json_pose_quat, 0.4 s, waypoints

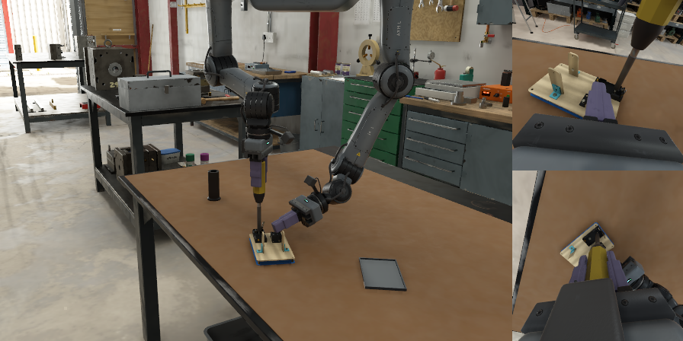R 238 -43 182, 0 0 -100, -100 -1 0, 32. L 238 13 53, 68 -65 -35, -69 -72 0, 0. Base. Camera 1417 395 594, -89 -34 -29, -36 93 1
{"right": {"position": [0.238, -0.043, 0.182], "rotation": [0.000, -0.712, 0.702, 0.003], "gripper": 0.032}, "left": {"position": [0.238, 0.013, 0.053], "rotation": [0.212, 0.762, -0.306, 0.530], "gripper": 0.000}, "base": [0.000, 0.000, 0.000]}

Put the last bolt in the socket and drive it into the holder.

{"right": {"position": [0.238, -0.044, 0.180], "rotation": [0.000, -0.712, 0.702, 0.002], "gripper": 0.000}, "left": {"position": [0.238, 0.012, 0.048]}}
